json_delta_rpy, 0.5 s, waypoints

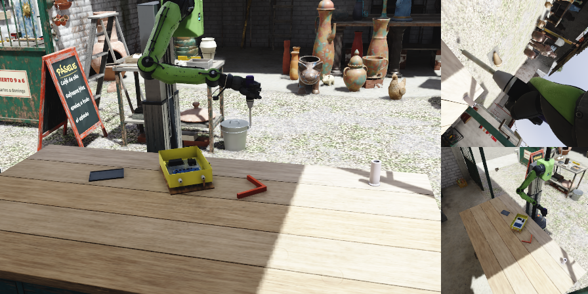R 499 -365 1091, 86 -50 -14, 47 86 -18, 0, tips 36 65 103, 20 35 72, 5 34 71, -9 30 67. Base. Camera 827 -2225 1590, -25 90 -37, 97 26 -3

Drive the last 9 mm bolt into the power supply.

{"arm": {"position": {"x": -1.6, "y": 0.5, "z": 2.2}, "rotation": {"roll": 0.0, "pitch": -0.2, "yaw": 0.1}, "thumb": {"thumb_x": -3.0, "thumb_y": 10.0, "thumb_z": -7.0}, "index": {"index_x": 2.0, "index_y": 6.9, "index_z": -18.9}, "middle": {"middle_x": -0.5, "middle_y": 7.0, "middle_z": -17.0}, "ring": {"ring_x": -1.0, "ring_y": 10.0, "ring_z": -16.8}}, "base": {"forward": -81.1, "left": 0.0, "turn_left": 0.0}}
